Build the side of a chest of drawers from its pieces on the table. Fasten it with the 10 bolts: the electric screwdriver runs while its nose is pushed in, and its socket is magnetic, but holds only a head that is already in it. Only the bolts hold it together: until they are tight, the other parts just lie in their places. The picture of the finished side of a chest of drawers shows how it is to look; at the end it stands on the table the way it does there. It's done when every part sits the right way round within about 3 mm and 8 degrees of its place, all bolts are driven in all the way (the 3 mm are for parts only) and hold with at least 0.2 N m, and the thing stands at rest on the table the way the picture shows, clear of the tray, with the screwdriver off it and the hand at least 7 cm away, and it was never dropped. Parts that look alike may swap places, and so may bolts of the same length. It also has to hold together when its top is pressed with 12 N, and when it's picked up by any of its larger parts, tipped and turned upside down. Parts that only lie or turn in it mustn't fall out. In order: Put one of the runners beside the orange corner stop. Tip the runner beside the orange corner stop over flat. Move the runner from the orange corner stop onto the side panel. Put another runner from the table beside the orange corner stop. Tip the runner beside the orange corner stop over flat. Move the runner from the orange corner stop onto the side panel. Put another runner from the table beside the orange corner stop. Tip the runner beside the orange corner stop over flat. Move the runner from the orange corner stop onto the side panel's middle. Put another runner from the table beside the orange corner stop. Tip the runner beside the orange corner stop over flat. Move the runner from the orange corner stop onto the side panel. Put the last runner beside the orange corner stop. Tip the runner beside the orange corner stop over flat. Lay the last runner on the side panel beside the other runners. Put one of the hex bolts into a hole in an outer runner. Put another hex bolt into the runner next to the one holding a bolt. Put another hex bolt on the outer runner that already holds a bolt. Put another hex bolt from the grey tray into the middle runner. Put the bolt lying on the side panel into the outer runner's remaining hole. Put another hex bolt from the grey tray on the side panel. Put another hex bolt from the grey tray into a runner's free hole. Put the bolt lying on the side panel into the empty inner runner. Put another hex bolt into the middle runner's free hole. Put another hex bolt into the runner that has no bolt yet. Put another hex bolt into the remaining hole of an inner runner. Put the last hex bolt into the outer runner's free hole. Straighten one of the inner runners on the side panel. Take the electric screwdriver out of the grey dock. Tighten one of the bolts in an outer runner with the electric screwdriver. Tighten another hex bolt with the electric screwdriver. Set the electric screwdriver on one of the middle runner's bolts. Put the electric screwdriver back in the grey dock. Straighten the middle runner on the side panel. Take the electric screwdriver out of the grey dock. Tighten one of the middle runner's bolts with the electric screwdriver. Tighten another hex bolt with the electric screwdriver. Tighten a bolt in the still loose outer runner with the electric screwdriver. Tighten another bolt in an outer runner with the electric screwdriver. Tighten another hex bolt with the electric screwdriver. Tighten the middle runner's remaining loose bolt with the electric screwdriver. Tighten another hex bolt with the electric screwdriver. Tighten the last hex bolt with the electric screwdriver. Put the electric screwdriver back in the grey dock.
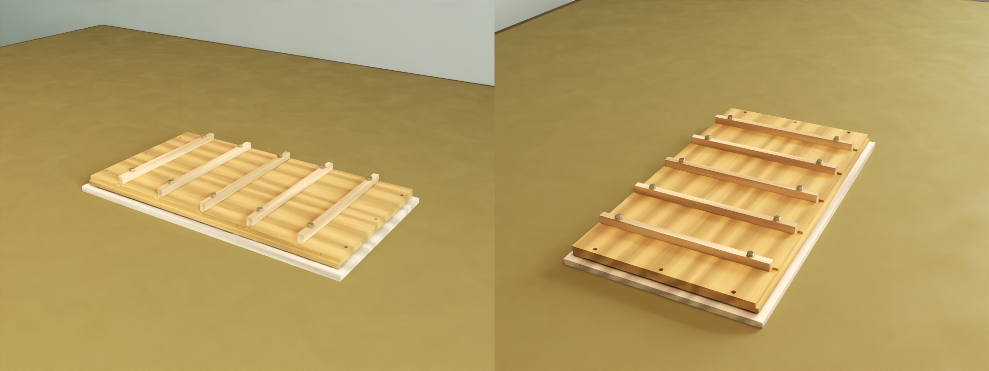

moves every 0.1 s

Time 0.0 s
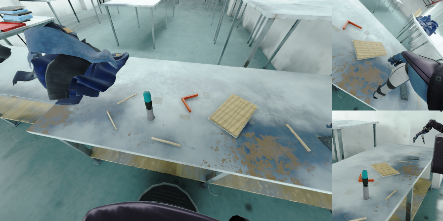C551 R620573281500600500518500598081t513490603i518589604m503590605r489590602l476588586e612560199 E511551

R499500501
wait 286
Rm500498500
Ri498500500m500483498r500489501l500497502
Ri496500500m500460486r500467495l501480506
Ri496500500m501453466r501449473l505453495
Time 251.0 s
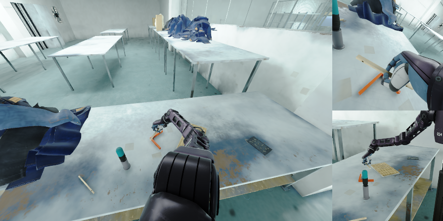C540 R483662385489597481413500549001t515529590i516547592m505538553r491536547l482535543e533605324 E430539

R502502497500507500500
R503503496500511500500
R504504495500514500500
R504506495500516500500
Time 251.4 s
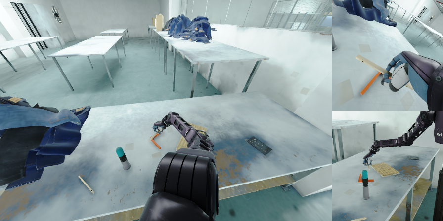C540 R484664384486597482422500563001t515529590i516547592m505538553r491536547l482535543e537607320 E430539

R504507495500518500500
R504507495500519500500
R503506494500518500500
R503506494500518500500
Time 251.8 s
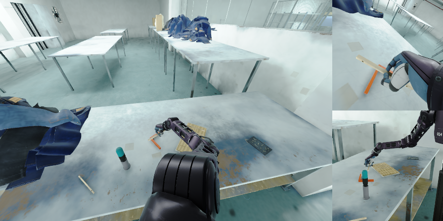C540 R486667383482597486439500579001t515529590i516547592m505538553r491536547l482535543e541611314 E430539

R503506495500519500500
R504507495500519500500
R504507495501518500500
R505507495501519500500
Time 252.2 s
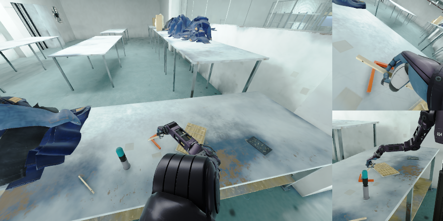C540 R488670381479597491462500593001t515529590i516547592m505538553r491536547l482535543e541616307 E430539

R505506495500519500500
R504506495500519500500
R503507495500518500500
R503507495500518500500
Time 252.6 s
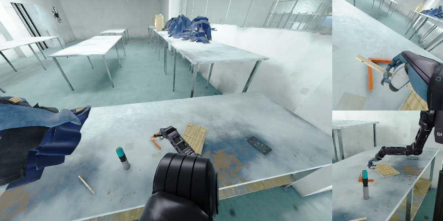C540 R490673380477597498492500600001t515529590i516547592m505538553r491536547l482535543e537623299 E430539

R503507494500519500500
R504507495500519499500
R504507495500518499500
R503507496500518500500
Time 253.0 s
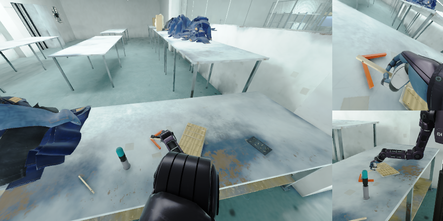C540 R492676378477597504519500598001t515529590i516547592m505538553r491536547l482535543e529629292 E430539

R503507496500518500500
R503507495500519499500
R503507494500519499500
R503507494500518500500
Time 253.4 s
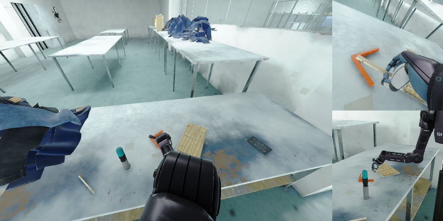C540 R494679377479597509542500591001t515529590i516547592m505538553r491536547l482535543e519632287 E430539

R503506494500518500500
R504506495500519500500
R503506495500519499500
R502507496500517499500
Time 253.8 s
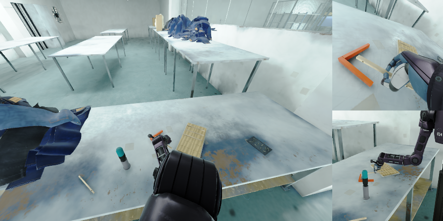C540 R496681375482597515565501576001t515529590i516546592m505538553r491536547l482535543e510633285 E430539

R501509496500515499500
R502510497500512500500
R503512498500509500500
R503514498500505500500
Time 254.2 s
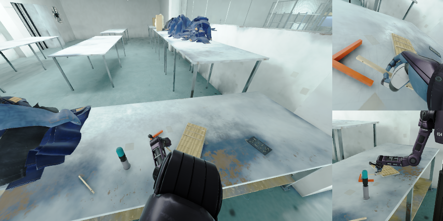C540 R497687374485597518578501563001t515529590i516546592m505538553r491536547l482535543e504633286 E430539

R501515498
R501514499500501500500
R500510500
R499506500
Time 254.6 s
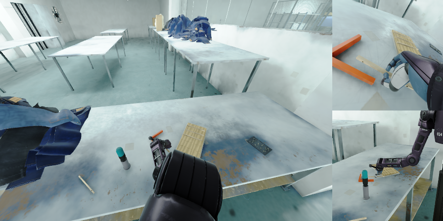C540 R498692374485597518579501561001t515529590i516546592m505538553r491536547l482535543e504633287 E430539

hold
hold
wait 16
R500501498501499500500
R498505497502497501500
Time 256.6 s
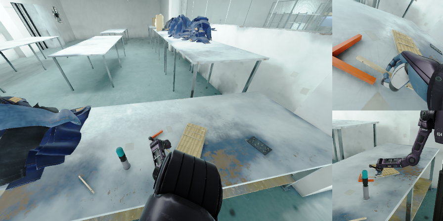C540 R497692374485597518579501562001t515529590i516546592m505538553r491536547l482535543e504633287 E430539

R497508495502497501500
R497511495501498501500
R497512495
R497509497500499500500
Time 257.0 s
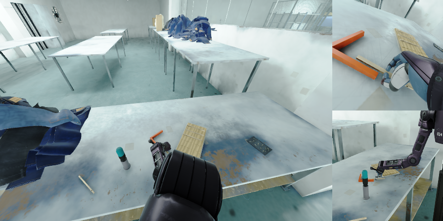C540 R496697372483597519577501564001t515529590i516546592m505538553r491536547l482535543e504633286 E430539

R498507498
R499505499
R499502499
R499500499
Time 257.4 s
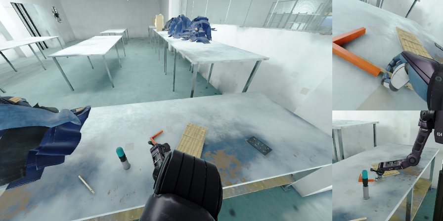C540 R496699372483597519576501565001t515529590i516546592m505538553r491536547l482535543e504633287 E430539

hold
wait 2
Rt501513493
Rt500507497i501493496
Rt500499500i500501500
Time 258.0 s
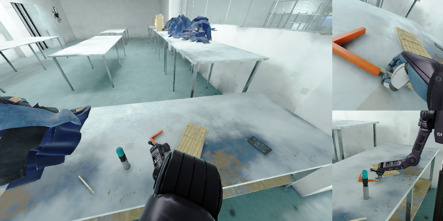C540 R496699372483597519576501565001t515529590i516547592m505538553r491536547l482535543e503633287 E430539

Rt500497500i500502500
Rt500495500i500504500
Rt500493500i499509500m500499503r500500501l500499502
Rt500496500i499507500m500499506r500499503l500498503
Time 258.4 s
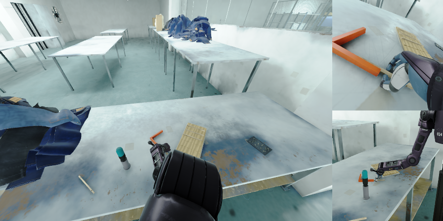C540 R496699372483597519576501565010t515523590i515553592m505537554r491536548l482534544e503633287 E430539

Rt500499500m500499507r501497504l501498503
Rm500500505r500499505l501499504
Rm500500504
Rr500501503
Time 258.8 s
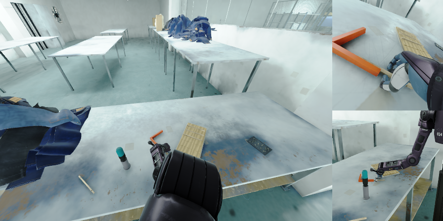C540 R496699372483597519576501565010t515523590i515556592m505536561r491534553l482533548e503633287 E430539

Rr500500502l500500502
hold
Rr500500501
Rr500500501
hold
R500499499t498491501i498509499
R500496499t498483505i498518504
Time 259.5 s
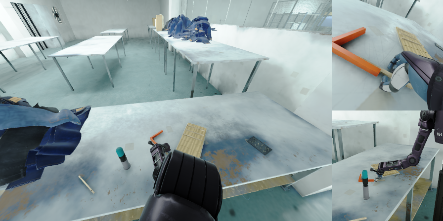C540 R496699372483597519576501565014t514521591i514558592m505536562r492534556l482533550e503633286 E430539

R499493499499500499500
R496493498496500496500t499490503
R492494498493499494500
R490496498490499492500
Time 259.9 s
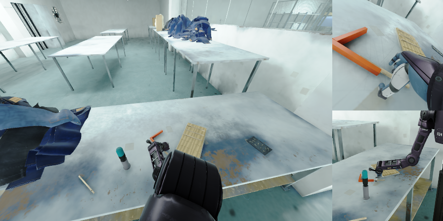C540 R494697371489599512576501565037t513505595i513573596m505536562r492534556l482533550e502632288 E430539

R490498497490500491500
R490498498491500491500
R492499500493499494500
R493501502496499497500
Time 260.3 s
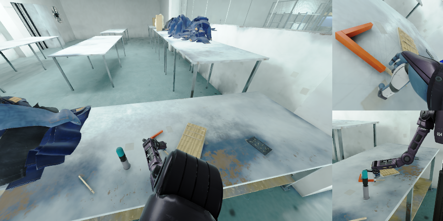C540 R491696370499600501575500566038t512505596i513574596m505536562r492534556l482533550e496630293 E430539

R493504504
R493504506
R493504505
R494503502
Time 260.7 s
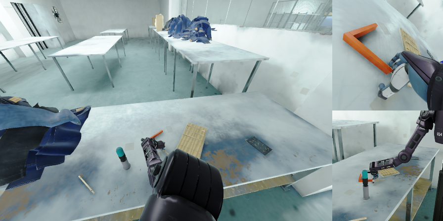C540 R488698373500600500575500566038t512505595i513574596m505536562r492534556l482533550e494627298 E430539

R494502499
R494502497
R494502497
R495502497t502499500
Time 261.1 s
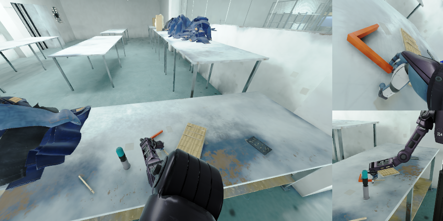C540 R486698373500600500575500566037t511506595i513574596m505536562r492534556l482533550e492627299 E430539

R496501497
R497502496t502499500i500499500
hold
R498501496t501499500
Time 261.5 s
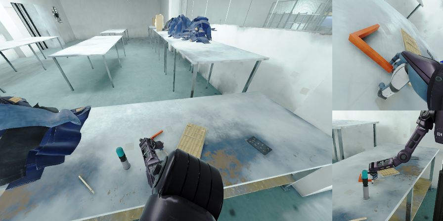C540 R485698372500600500575500566037t513505595i513574596m505536562r492534556l482533550e492627299 E430539

R498500496i500498500m499500500
hold
R499499498
R499498498t499500500
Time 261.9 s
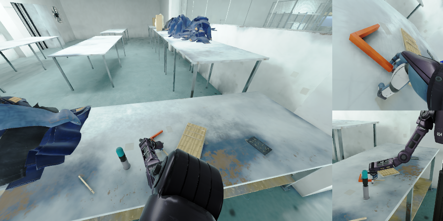C540 R485698372500600500575500566039t514505595i513575596m505536562r492534556l482533550e492627298 E430539

R499498497i500496500
R499498497m501500500
R498498497i500495500
R498498498
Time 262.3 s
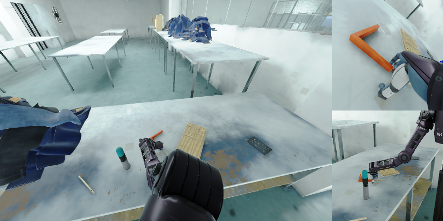C540 R485697371500600500575500566038t513505595i512575596m505536562r492534556l482533550e492627297 E430539

R498498498
R498498497
R497498496
R497498496i501495500
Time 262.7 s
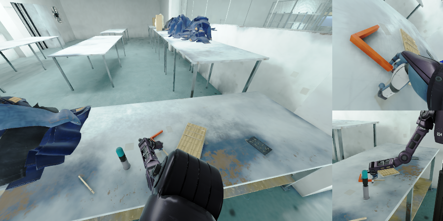C540 R484697371500600500575500566039t513505595i512576596m505536562r492534556l482533550e492628296 E430539

R498499496i501494500
Ri501492500
Ri500492500
Ri500491500
hold
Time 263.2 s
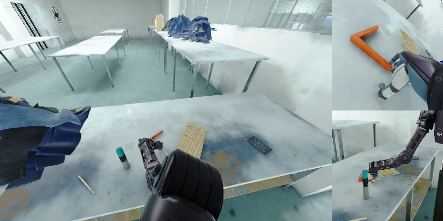C540 R484696371500600500575500566039t513505595i513576596m505536562r492534556l482533550e492628296 E430539

hold
R498500497i500490499
R499499497
R500497498i501489499
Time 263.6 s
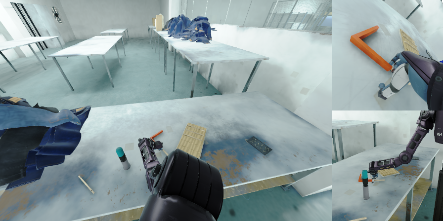C540 R484696371500600500575500566037t513505595i512573596m505536562r492534556l482533550e492628295 E430539

R502496498
R504494499
R507493497i500496499
R509493496t501509496i500502500
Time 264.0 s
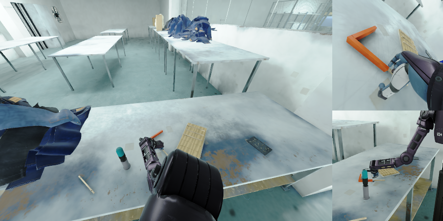C540 R487694370500600500575501566034t513505595i513567595m505536562r492534556l482533550e493629294 E430539

R511495497501501501500t501512495i499506500
R513497499503501502500t501510496
R514498502506502504500t501510498i500503500
R514499504507502506500t501509500
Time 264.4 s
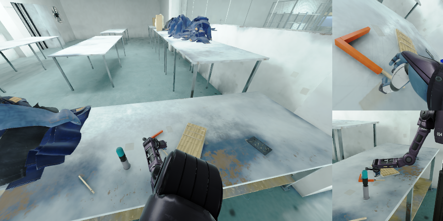C540 R492693371495600505577500564023t514519590i513573596m505536562r492534556l482533550e497631290 E430539

R513500504508502507500e516504494
R512500504508502506500
R511501504507502505500
R508501503505502504500
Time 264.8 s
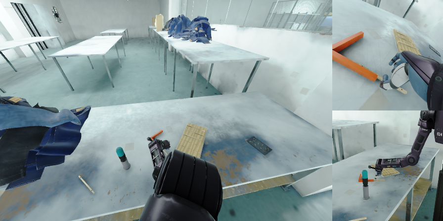C540 R496693373488598515578500563018t515524591i513573596m505536562r492534556l482533550e503632288 E430539

R504501501503501502500t500501500
Rt499496499i500493498m500500499r500500499l500500499
Rt500503497i502484496m500500498r500500497l500500498
Rt501511494i503477492m500500497
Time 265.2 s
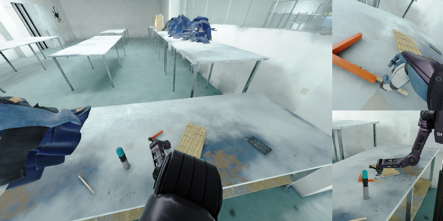C540 R497693373486598517579500562011t514525589i514561593m505536561r492534554l482533549e503633287 E430539

Rt502515493i504480489m500500497r500500498l501500498
Rt502516493i502486491m500500497r500500498l501501498
Rt502512496i501493497m500500497r500500498
Rt501508498i500495500r500500498l500500498
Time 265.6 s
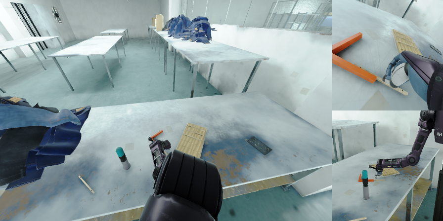C540 R497693373486598517579500562000t515538585i516548587m506537557r492534551l483534546e503633287 E430539

Ri501493498m500500497r500500498l500500498
Rt501505497i501492497r500500498
Rt499487504i499505504m500499504r500500502l500500502
Ri499505504m500499506
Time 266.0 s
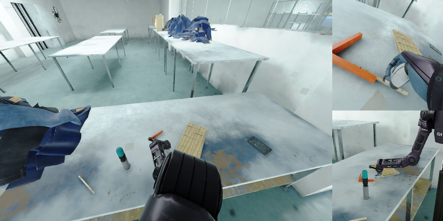C540 R497693373486598517579500562000t515533588i515549590m506536557r492534551l482533546e503633288 E430539

Rm500500503
R498501498t500496502m500501504r500500502l500500501
R496504496501500499500l500500501
R495508495r500500502l500500501
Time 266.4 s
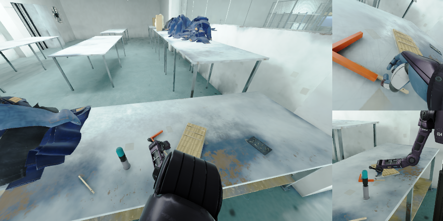C540 R496695372487598518579499562006t514526591i515553592m506536562r492534553l482533548e503633287 E430539

R495510494502501498500r500500502l500500501
R496510495l500500501
R498509497r500500501l500499502
R499507498
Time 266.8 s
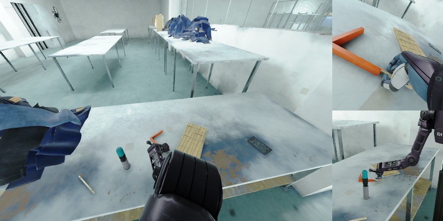C540 R495699371489597519579497561006t514526591i515553592m506536563r492534555l482533550e501632287 E430539

R500505498
hold
hold
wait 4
R500499499
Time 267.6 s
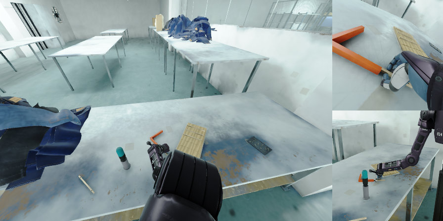C540 R495700371489597519579497561005t515526591i515553592m506536563r492534555l482532550e501632288 E430539

R499496499
R499495499
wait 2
Rt500501500i500499500
Rt500504500i501495500
